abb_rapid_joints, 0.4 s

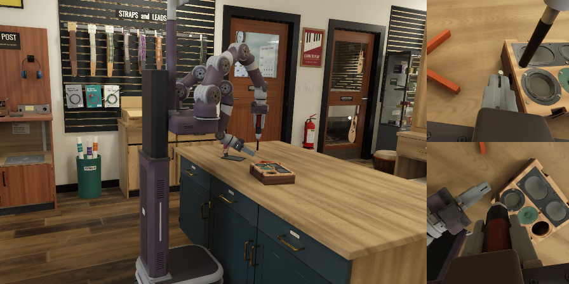R joints -19 25 25 88 0 42 -25, 459 -48 276, 0 1 -100, 70 -71 0, 32. L joints -27 48 58 86 0 -73 0, 448 -14 106, 78 -41 -48, -47 -88 0, 2. Torso joints 796. Base. Camera -626 -1690 554, 43 88 -19, 90 -43 3
T_ROB_R: MoveAbsJ [-19.4,25.5,24.6,87.6,0.4,41.8,-25.2], vmax, fine, tool0;
T_ROB_R: g_MoveTo 31.5;
T_ROB_L: MoveAbsJ [-27.4,48.5,57.8,85.6,0.1,-73.3,-0.3], vmax, fine, tool0;
T_ROB_L: g_MoveTo 1.7;
Set_torso [795.8];
Set_base [0.0,0.0,0.0];

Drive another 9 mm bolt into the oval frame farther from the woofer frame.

T_ROB_R: MoveAbsJ [-19.9,25.9,24.3,87.0,0.4,42.4,-26.8], vmax, fine, tool0;
T_ROB_R: g_MoveTo 0.0;
T_ROB_L: MoveAbsJ [-27.4,48.4,57.7,85.6,0.1,-73.1,-0.2], vmax, fine, tool0;
T_ROB_L: g_MoveTo 0.0;
Set_base [-0.1,0.1,0.0];
